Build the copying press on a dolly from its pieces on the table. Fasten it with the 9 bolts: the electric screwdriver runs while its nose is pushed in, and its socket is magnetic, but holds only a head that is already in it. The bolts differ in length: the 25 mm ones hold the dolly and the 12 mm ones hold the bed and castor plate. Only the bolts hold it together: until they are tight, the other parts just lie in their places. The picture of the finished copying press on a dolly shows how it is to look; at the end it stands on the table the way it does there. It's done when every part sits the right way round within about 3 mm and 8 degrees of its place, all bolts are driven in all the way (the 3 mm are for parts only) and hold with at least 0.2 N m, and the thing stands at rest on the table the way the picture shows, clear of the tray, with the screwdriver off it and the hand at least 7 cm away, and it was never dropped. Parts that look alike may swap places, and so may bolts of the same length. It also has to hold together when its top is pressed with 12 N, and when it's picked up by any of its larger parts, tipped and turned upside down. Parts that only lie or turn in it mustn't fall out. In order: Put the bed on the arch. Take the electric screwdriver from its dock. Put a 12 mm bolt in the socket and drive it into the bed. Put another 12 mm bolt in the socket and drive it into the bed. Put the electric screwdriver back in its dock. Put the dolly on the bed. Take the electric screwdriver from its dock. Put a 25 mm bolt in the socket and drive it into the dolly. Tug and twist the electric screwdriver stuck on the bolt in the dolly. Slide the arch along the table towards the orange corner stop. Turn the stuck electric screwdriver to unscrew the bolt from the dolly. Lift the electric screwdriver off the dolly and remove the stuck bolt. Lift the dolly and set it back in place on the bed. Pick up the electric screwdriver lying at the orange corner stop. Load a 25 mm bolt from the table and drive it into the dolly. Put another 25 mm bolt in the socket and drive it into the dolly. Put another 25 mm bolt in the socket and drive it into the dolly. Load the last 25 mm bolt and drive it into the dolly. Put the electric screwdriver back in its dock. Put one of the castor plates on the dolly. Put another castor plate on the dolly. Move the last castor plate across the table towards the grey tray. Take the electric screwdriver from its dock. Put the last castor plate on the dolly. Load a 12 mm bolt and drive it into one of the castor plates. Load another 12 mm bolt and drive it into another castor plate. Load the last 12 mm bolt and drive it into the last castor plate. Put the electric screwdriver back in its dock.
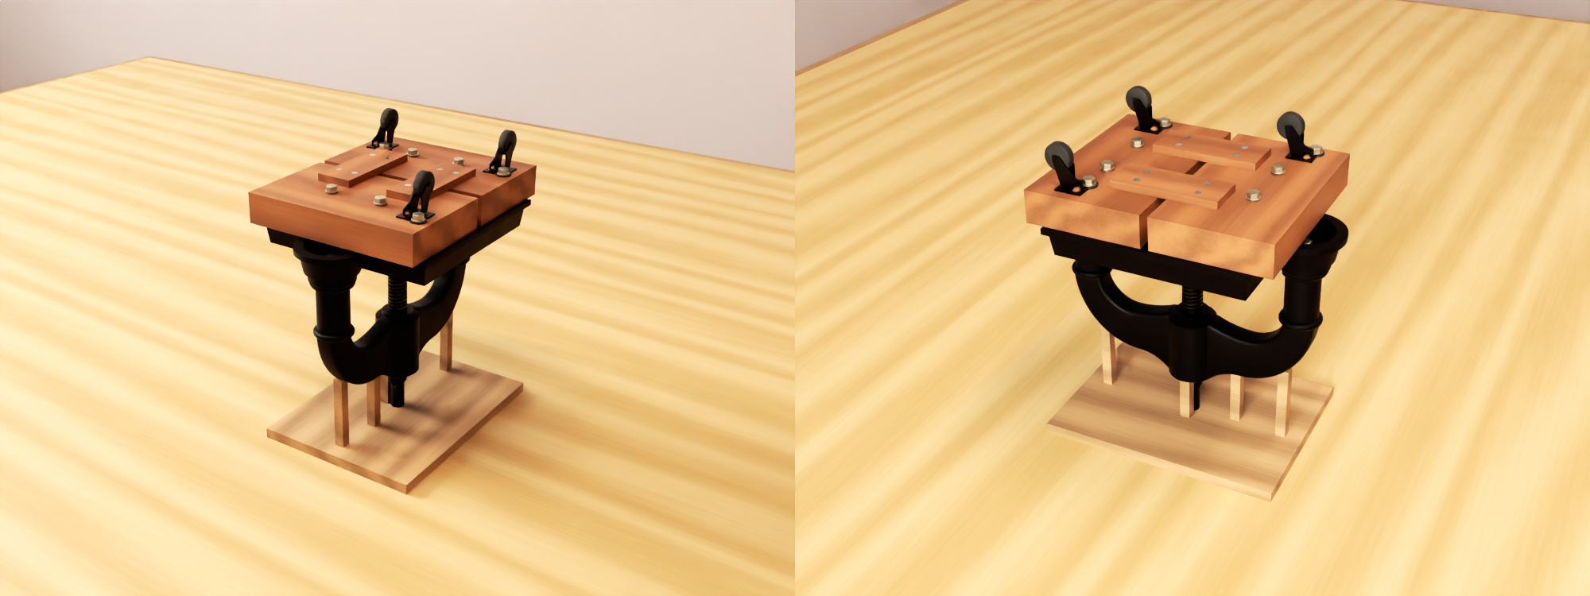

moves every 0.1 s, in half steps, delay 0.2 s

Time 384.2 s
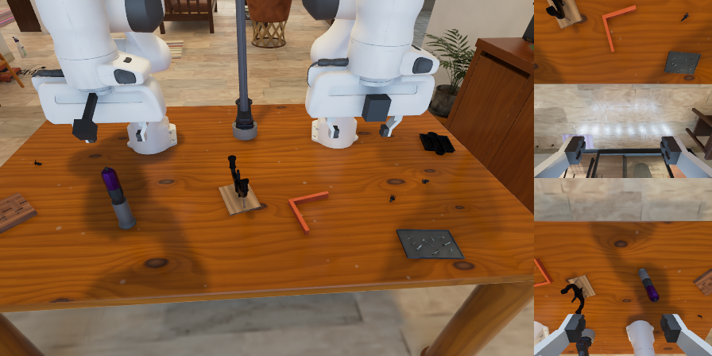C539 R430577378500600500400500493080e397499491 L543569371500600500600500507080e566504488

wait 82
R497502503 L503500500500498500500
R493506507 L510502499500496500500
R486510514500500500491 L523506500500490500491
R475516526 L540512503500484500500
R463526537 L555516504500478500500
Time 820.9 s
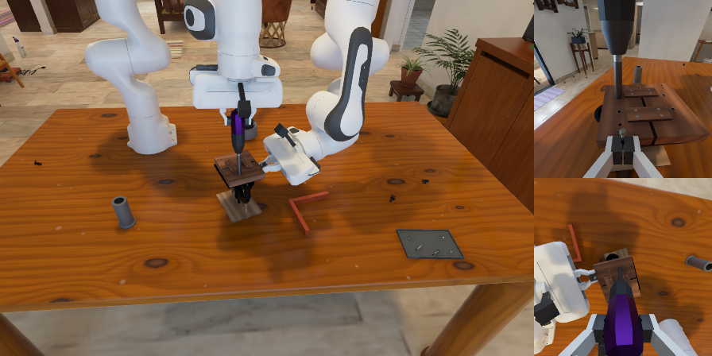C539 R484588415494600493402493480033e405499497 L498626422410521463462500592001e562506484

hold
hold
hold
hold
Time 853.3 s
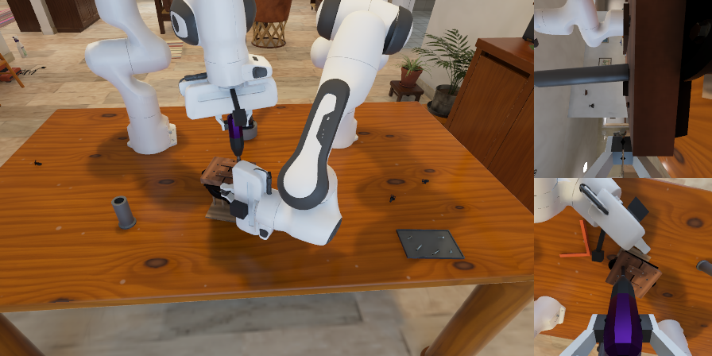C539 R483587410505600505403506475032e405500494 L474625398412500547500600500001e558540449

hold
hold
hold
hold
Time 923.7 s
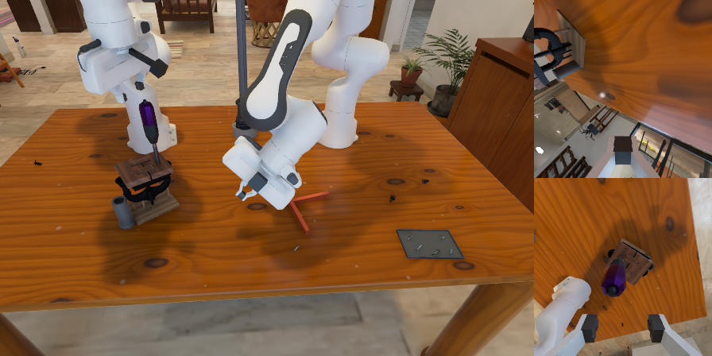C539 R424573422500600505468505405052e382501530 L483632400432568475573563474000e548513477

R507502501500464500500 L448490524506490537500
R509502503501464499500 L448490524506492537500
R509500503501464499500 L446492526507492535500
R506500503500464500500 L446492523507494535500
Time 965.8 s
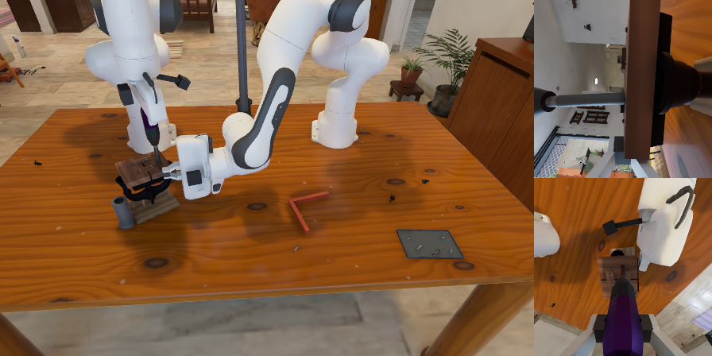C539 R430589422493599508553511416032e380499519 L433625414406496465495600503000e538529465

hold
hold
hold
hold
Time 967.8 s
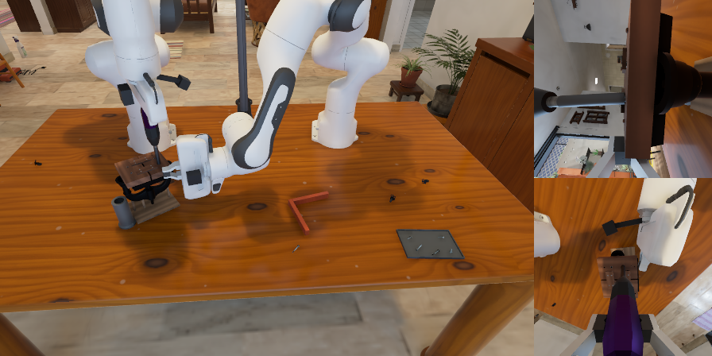C539 R430589422492599508553511416032e380499519 L433625414407496465495600503000e538529465

hold
hold
hold
hold
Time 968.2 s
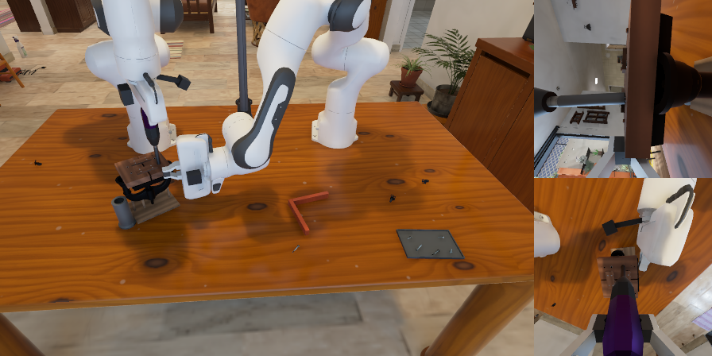C539 R430589422492599508553511416032e380499519 L433625415407496465495600503000e538529465

hold
hold
hold
hold
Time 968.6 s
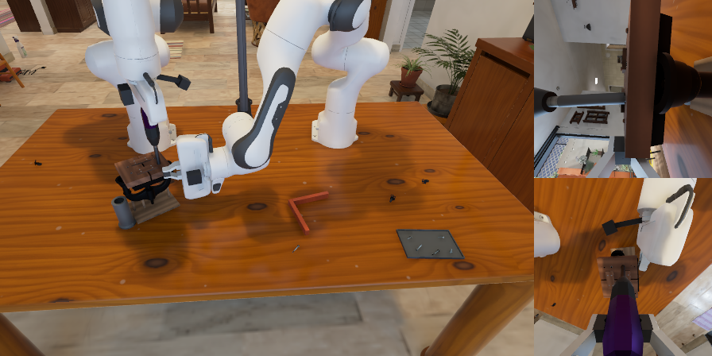C539 R430589422492599508553511416032e381499519 L433625415407496465495600503000e538529465

hold
hold
hold
hold
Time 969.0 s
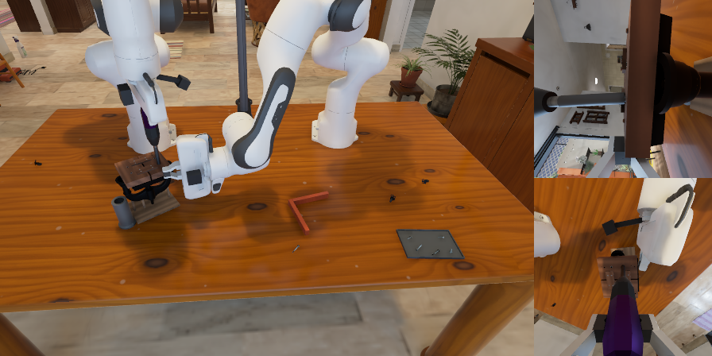C539 R430589422492599508553511416032e381499519 L433625415406496465495600503000e538528465

hold
hold
hold
hold
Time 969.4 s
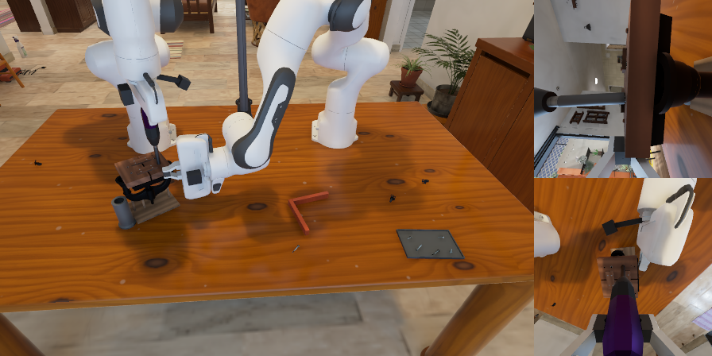C539 R430589422492599508553511416032e380499519 L433625415406496465495600503000e538528465

L493500507
hold
L492500509
hold
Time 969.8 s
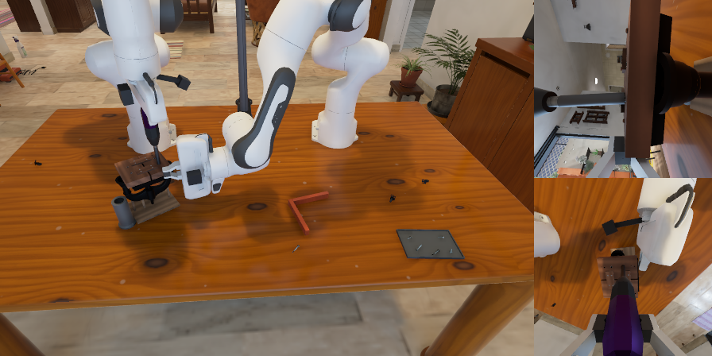C539 R430589422492599508553511416032e380499519 L433625415407497465495600503000e538528465

hold
L490500510
hold
hold
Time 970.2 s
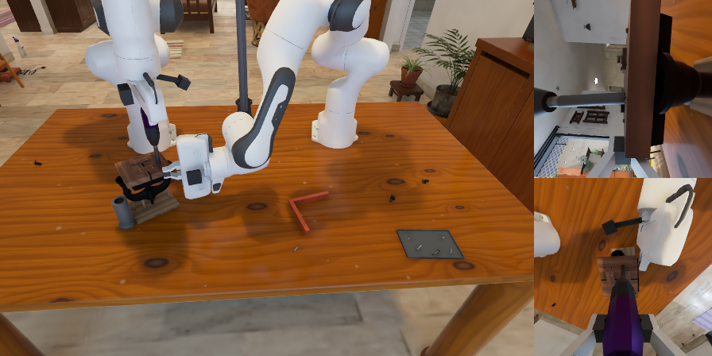C539 R430589422492599508553511416032e380499519 L433625415407497465495600503000e538528465

hold
hold
hold
hold
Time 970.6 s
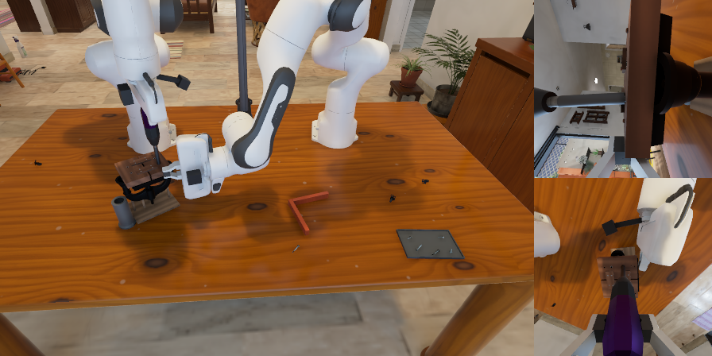C539 R430589422492599508553511416032e380499519 L433625415407497464495600503000e538528465

hold
hold
hold
hold
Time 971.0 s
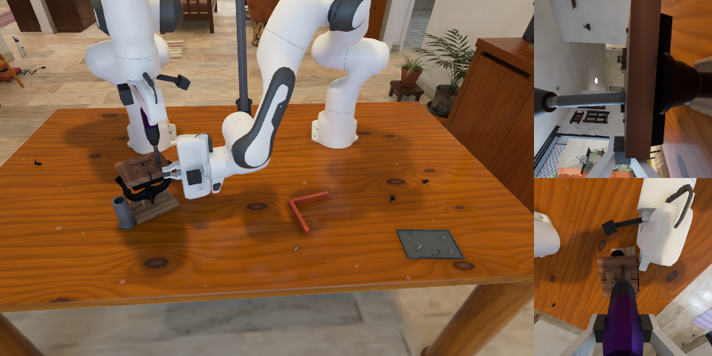C539 R430589422493599508553511416032e380499519 L433625415407497464495600503000e538528465

hold
hold
hold
hold
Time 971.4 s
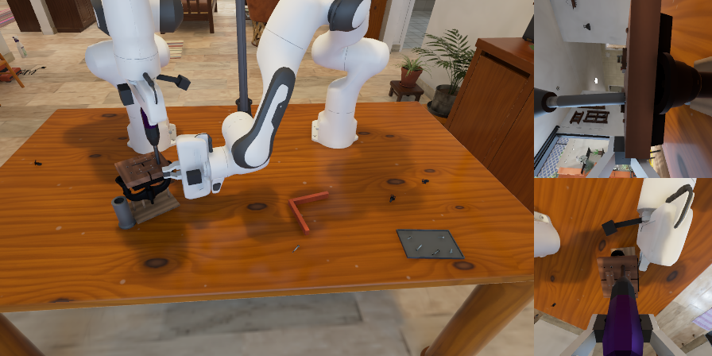C539 R430589422492599508553511416032e380499519 L433625415407497464495600503000e538528465

hold
hold
hold
hold
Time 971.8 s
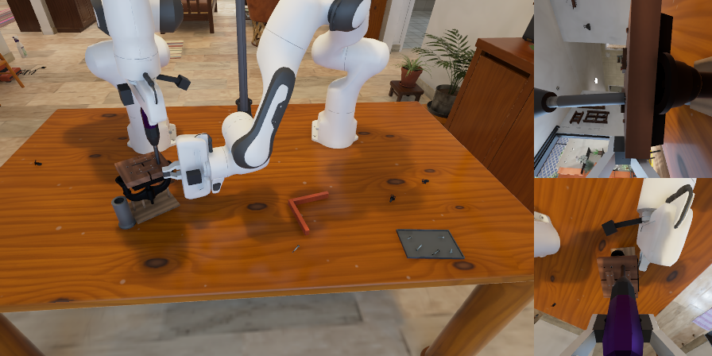C539 R430589422492599508553511416032e380499519 L433625415407497464495600503000e538528465

hold
hold
hold
hold
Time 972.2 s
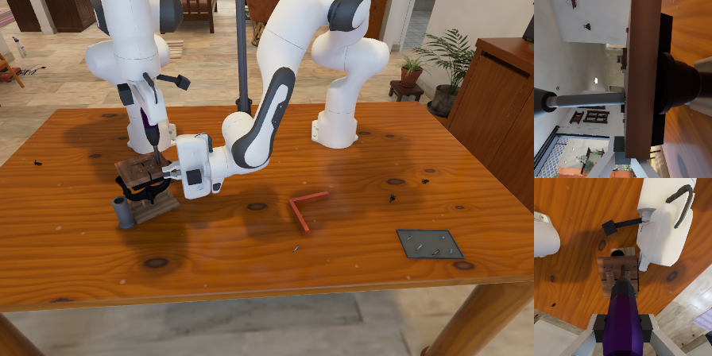C539 R430589422492599508553511416032e380499519 L433625415407497464495600503000e538528465

hold
hold
hold
hold
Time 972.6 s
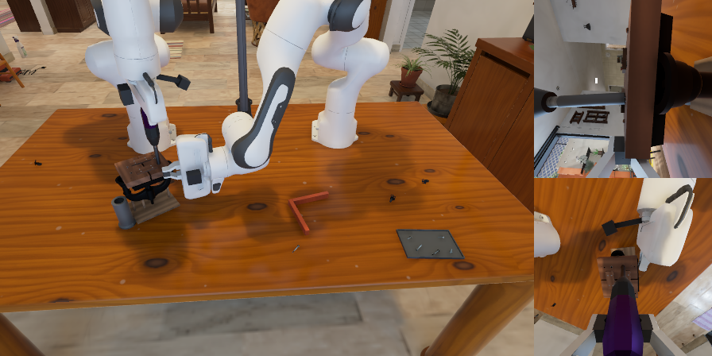C539 R430589422492599508553511416032e380499519 L433625415407497464495600503000e538528465

hold
hold
hold
hold
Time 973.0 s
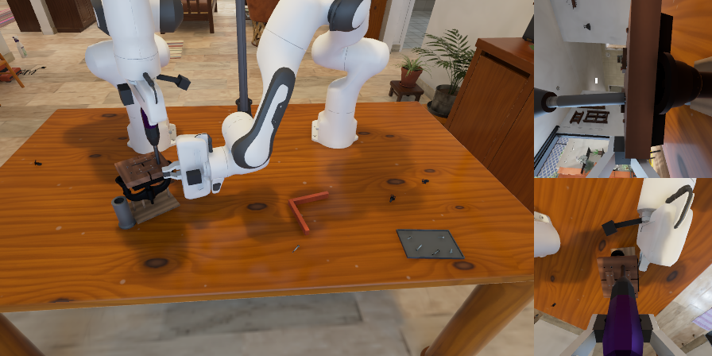C539 R430589422492599508553511416032e380499519 L433625415407497464495600503000e538529465

hold
hold
hold
hold
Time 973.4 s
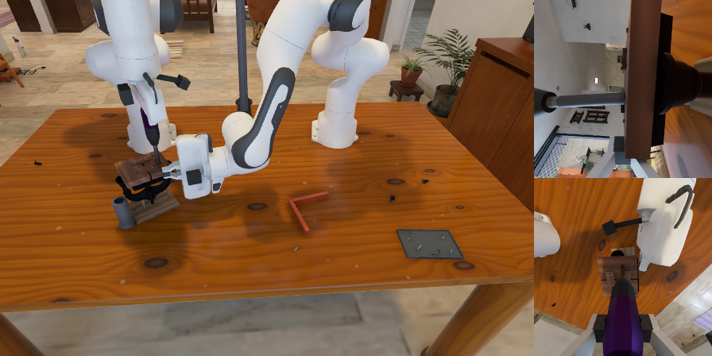C539 R430589422492599508553511416032e380499519 L433625415407497464495600503000e538529465

hold
hold
hold
hold
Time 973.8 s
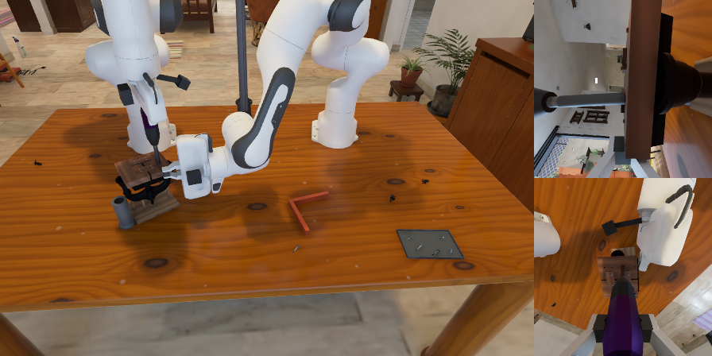C539 R430589422492599508553511416032e380499519 L432625415407497464495600503000e538529465

hold
hold
hold
hold
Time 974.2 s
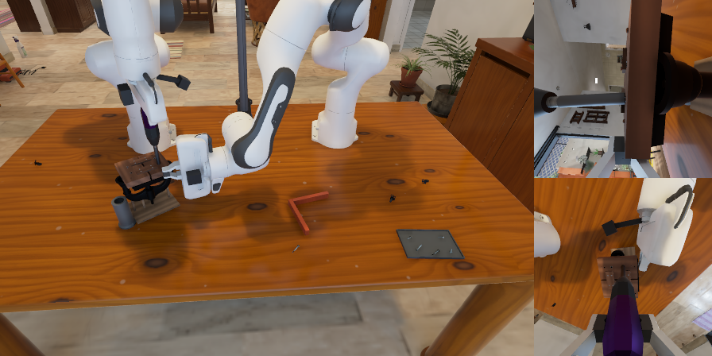C539 R430589422492599508553511416032e380499519 L433625415407497464495600503000e538529465

hold
R500514500
hold
R500512500 L493502507
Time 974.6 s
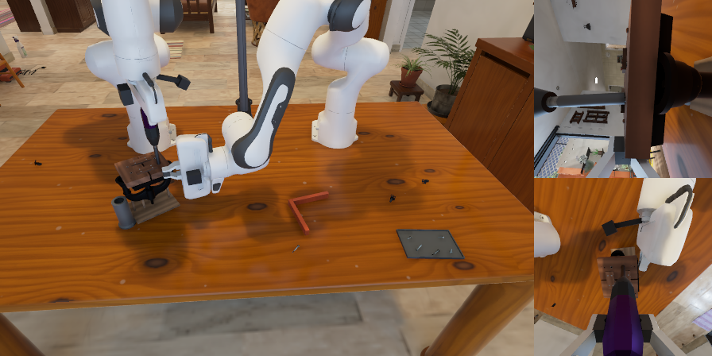C539 R430589422493599508553511416032e380499519 L432625415407497464495600503000e538529465

hold
R501510499 L494502506
R501508499
R501506499 L496500504
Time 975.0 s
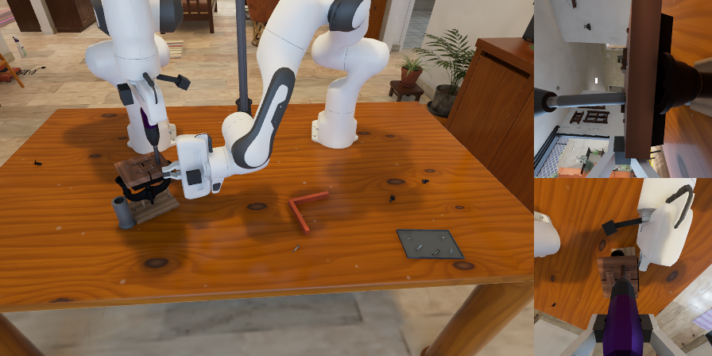C539 R430589422492599508553511416032e380499519 L432625415407496465495600503000e538529465

R500504500
hold
hold
hold
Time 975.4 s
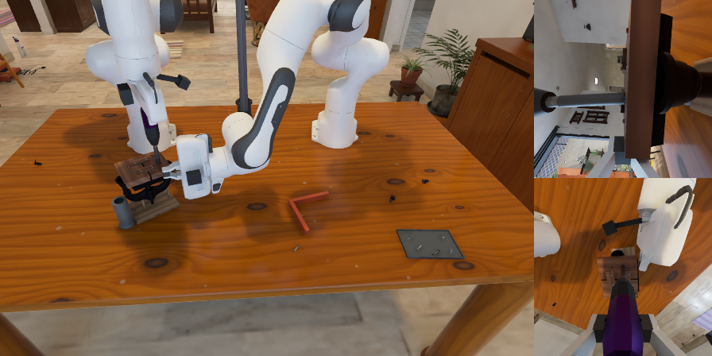C539 R430589422492599508553511416032e380499519 L432625414407496465495600503000e538529465

hold
hold
hold
hold
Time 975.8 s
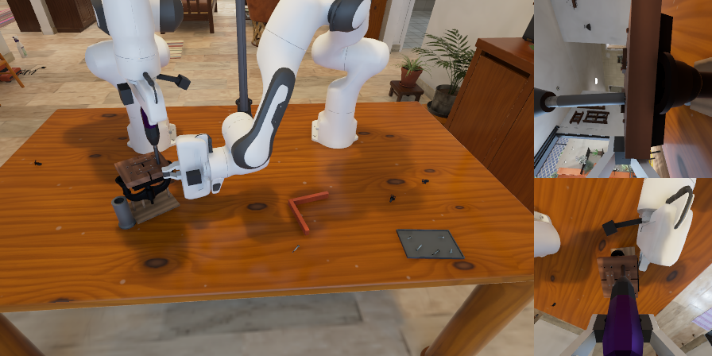C539 R430589422492599508553511416032e380499519 L432625415407496465495600503000e538529465

hold
hold
hold
hold
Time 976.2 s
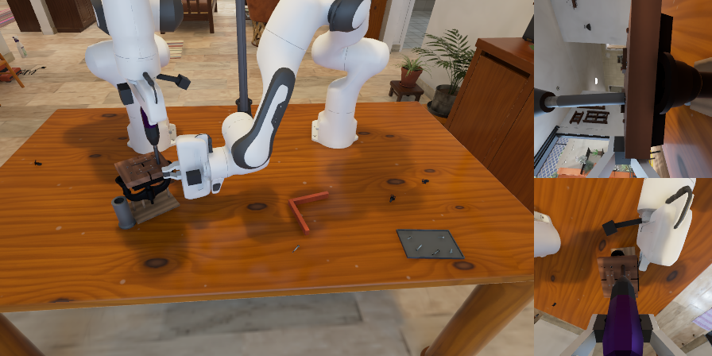C539 R430589422492599508553511416032e380499519 L432625415407496465495600503000e538529465

hold
hold
hold
hold
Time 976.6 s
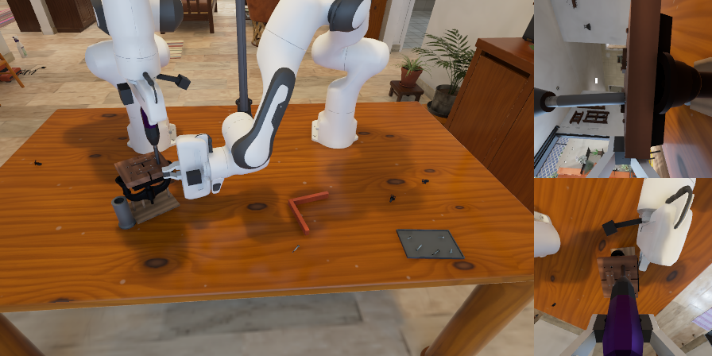C539 R430588422492599508553511416032e380499519 L432625415407496465495600503000e538529465

hold
hold
hold
hold
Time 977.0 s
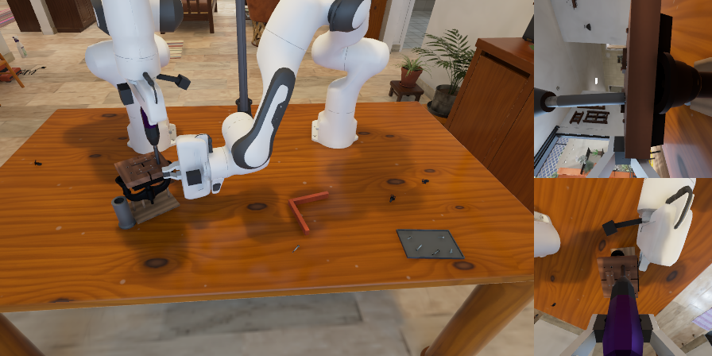C539 R430588422493599508553511416032e380499519 L432625414406496465495600503000e538529465

hold
hold
hold
hold
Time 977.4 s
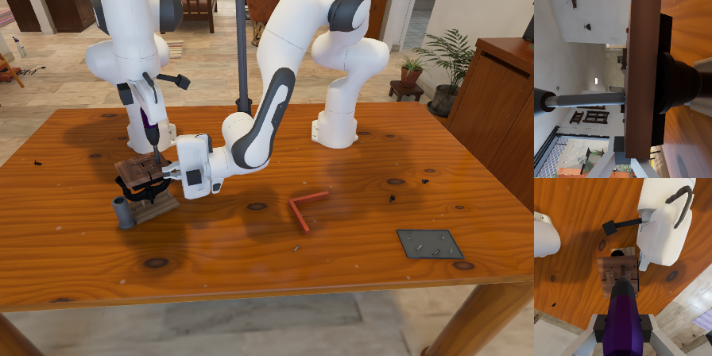C539 R430589422493599508553511416032e380499519 L432625415407496465495600503000e538529465

hold
hold
hold
hold
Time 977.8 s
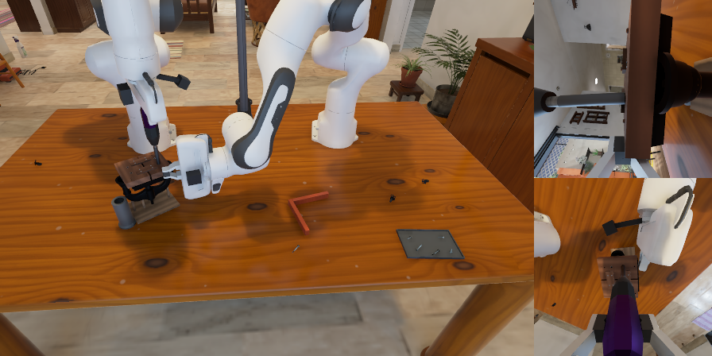C539 R430589422493599508553511416032e380499519 L432625415406496465495600503000e538529465

hold
hold
hold
hold
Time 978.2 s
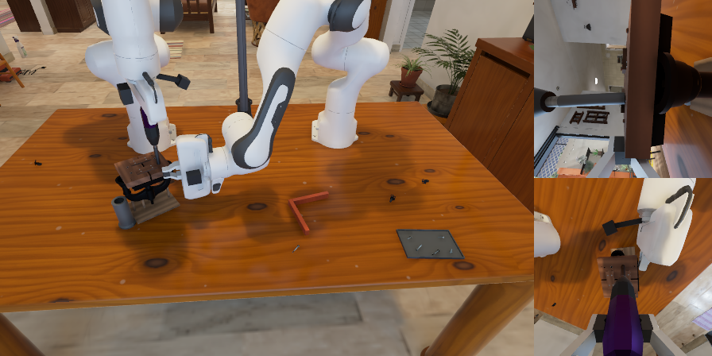C539 R430588422492599508553511416032e380499519 L433625414406496465495600503000e538529465

hold
hold
hold
hold
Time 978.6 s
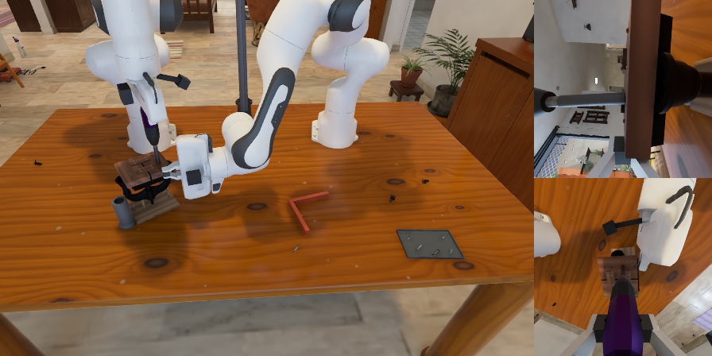C539 R430589422492599508553511416032e380499519 L432625415407496465495600503000e538529465

hold
hold
hold
hold
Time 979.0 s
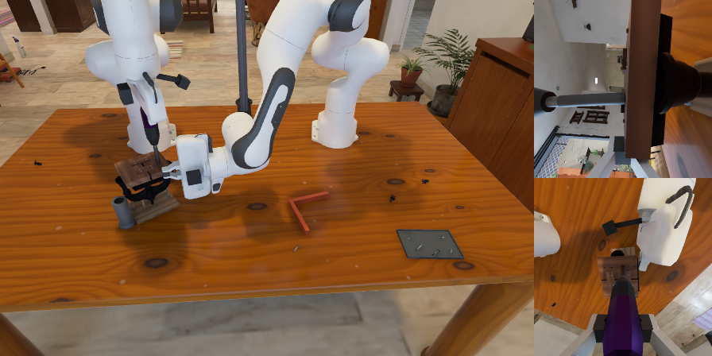C539 R430589422492599508553511416032e380499519 L432625415407496465495600503000e538529465

R500508500
hold
R500508500
hold
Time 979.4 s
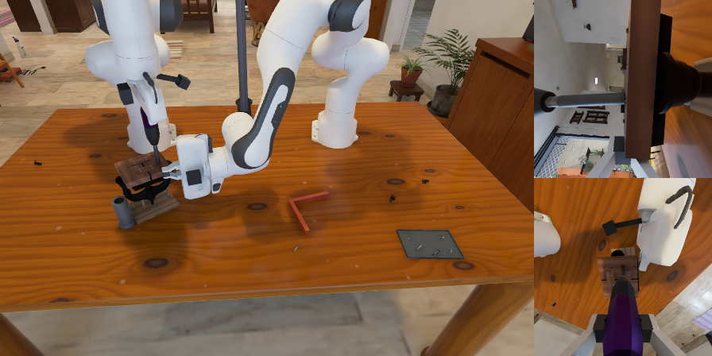C539 R430589422492599508553511416032e380499519 L432625415407496465495600503000e538529465

hold
R500510500
hold
hold
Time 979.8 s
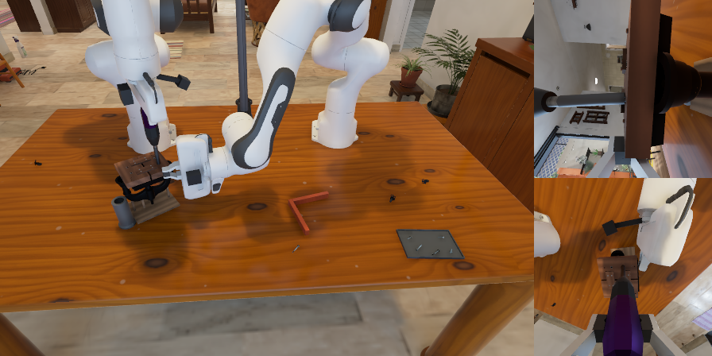C539 R430589422492599508553511416032e380499519 L432625415406496465495600503000e538529465

R501510501
R501512501
hold
R500512500
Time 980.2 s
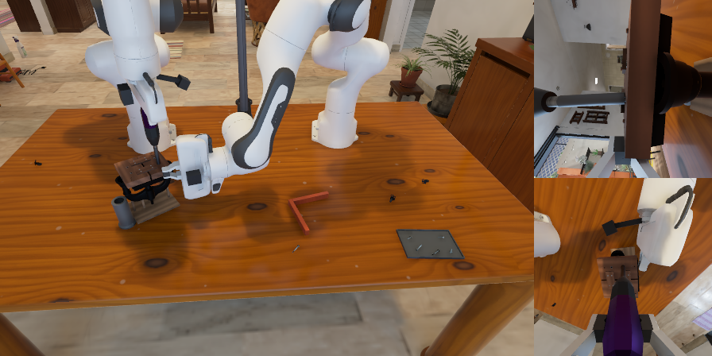C539 R430589422492599508553511416032e380499519 L432625415407496465495600503000e538529465

hold
R500514500
hold
hold
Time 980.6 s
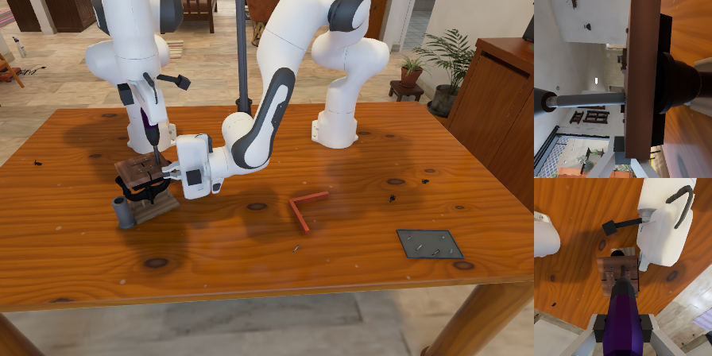C539 R430589422492599508553511416032e380499519 L432625414407496465495600503000e538529465

R500516500
R500516500501500501500
L494500506
R500516500
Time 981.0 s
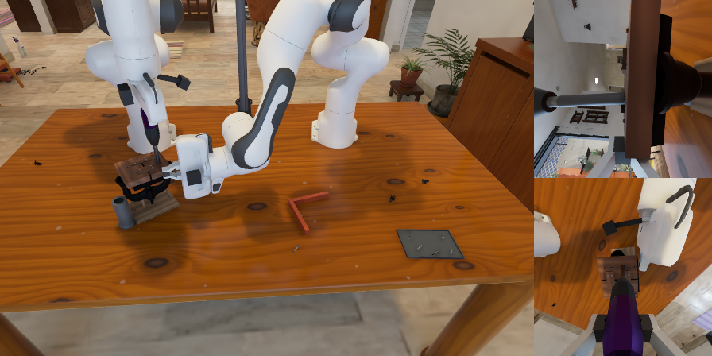C539 R430589422492599508553511416032e380499519 L432625415407496465495600503000e538529465

hold
hold
R500498500500500500500 L500500500500500500500
hold
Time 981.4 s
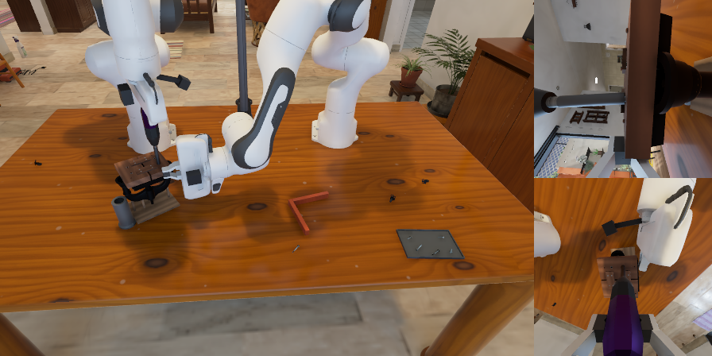C539 R430589422492599508553511416032e381499519 L432625414407496464495600503000e538529465

hold
hold
hold
hold
